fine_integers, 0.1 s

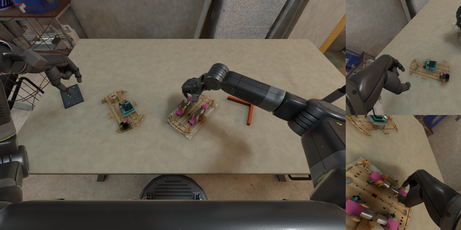R 522 -85 52, 5 -12 -99, 64 76 -6, 10, tips 15 29 124, 15 64 125, 7 45 63, -10 43 56, -22 42 51. L 413 330 257, 0 0 -100, -99 17 0, 23, tips 15 -21 124, 16 -74 126, 6 -44 74, -10 -41 66, -21 -39 60. Base. Head 0 55. Camera 92 1 587, 53 0 -85, 0 -100 0
52175,-8530,5200,10371,28634,-1449,1043,1531,2890,12378,1525,6379,12511,678,4487,6260,-1003,4261,5603,-2181,4204,5124,41295,33044,25695,20213,-24038,41,2299,1497,-2070,12416,1555,-7360,12592,634,-4377,7382,-964,-4051,6579,-2133,-3933,5976,0,0,0,13,9586

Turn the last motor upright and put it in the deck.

52338,-8882,5078,10512,28971,-713,0,1619,3974,12085,1690,5329,12212,677,4490,6253,-1008,4234,5607,-2143,4203,5117,41273,33029,25710,20221,-24046,36,2321,1501,-2076,12417,1551,-7348,12589,631,-4397,7356,-964,-4023,6555,-2120,-3935,5984,-2,-7,-1,5,9586
